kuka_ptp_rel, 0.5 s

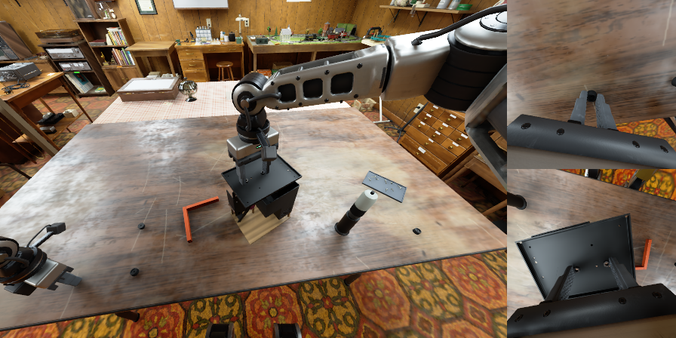R joints 105 11 -110 89 -73 76 -140, 426 -3 228, -3 -3 -100, -55 84 0, 64. L joints 72 97 -119 104 -101 44 -4, 226 498 22, 0 0 -100, -26 -97 1, 17. Torso joints 449. Base. Head 0 46. Camera 121 0 563, 70 0 -72, 0 -100 0

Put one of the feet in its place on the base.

R: PTP_REL {A1 -1.48, A2 0.23, A3 -1.18, A4 0.80, A5 -1.57, A6 -1.36, A7 0.64}
R: GRIP(53.5)
L: PTP_REL {A1 0.02, A2 0.05, A3 0.00, A4 0.06, A5 -0.04, A6 0.02, A7 0.02}
L: GRIP(11.4)
